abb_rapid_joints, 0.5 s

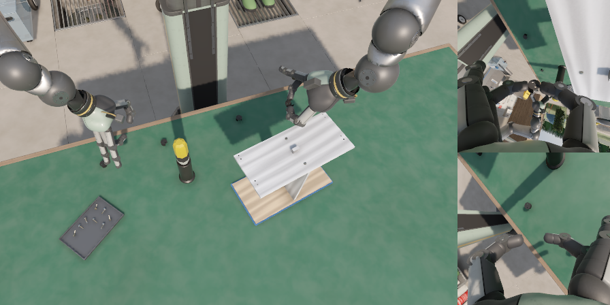R joints -22 67 1 118 -70 -4 147, 311 -319 879, 1 45 -89, 77 -58 -28, 30, tips 0 -25 129, 23 102 129, 0 23 130, -23 101 131. L joints 103 29 -128 95 -42 45 -37, 450 78 1003, -45 -42 -79, 87 -40 -29, 15, tips 0 18 129, 23 -82 143, 0 -15 130, -23 -86 142. Torso joints 837. Base. Camera 863 -233 1634, -46 18 -87, 33 94 2
T_ROB_R: MoveAbsJ [-22.2,67.0,0.9,117.6,-70.4,-4.4,147.4], vmax, fine, tool0;
T_ROB_R: g_MoveTo 30.2;
T_ROB_R: Set_thumb [0.0,-24.9,129.1];
T_ROB_R: Set_index [23.0,102.3,129.2];
T_ROB_R: Set_middle [0.0,23.0,130.4];
T_ROB_R: Set_ring [-23.0,101.0,130.7];
T_ROB_L: MoveAbsJ [103.3,29.1,-128.3,95.1,-41.8,44.5,-37.1], vmax, fine, tool0;
T_ROB_L: g_MoveTo 15.5;
T_ROB_L: Set_thumb [0.0,18.1,128.7];
T_ROB_L: Set_index [23.0,-82.2,143.1];
T_ROB_L: Set_middle [0.0,-15.1,130.1];
T_ROB_L: Set_ring [-23.0,-86.2,141.7];
Set_torso [836.8];
Set_base [0.0,0.0,0.0];

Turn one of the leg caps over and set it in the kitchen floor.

T_ROB_R: MoveAbsJ [-11.6,67.7,-13.1,112.5,-70.9,-23.3,150.6], vmax, fine, tool0;
T_ROB_R: g_MoveTo 29.8;
T_ROB_R: Set_thumb [0.0,-24.6,129.0];
T_ROB_R: Set_index [23.0,102.0,129.4];
T_ROB_R: Set_middle [0.0,23.5,130.6];
T_ROB_R: Set_ring [-23.0,102.6,129.1];
T_ROB_L: MoveAbsJ [106.0,27.7,-127.6,94.1,-53.3,34.2,-78.8], vmax, fine, tool0;
T_ROB_L: g_MoveTo 0.7;
T_ROB_L: Set_thumb [0.0,16.0,127.9];
T_ROB_L: Set_index [23.0,-82.6,142.3];
T_ROB_L: Set_middle [0.0,-10.4,127.6];
T_ROB_L: Set_ring [-23.0,-90.9,137.8];
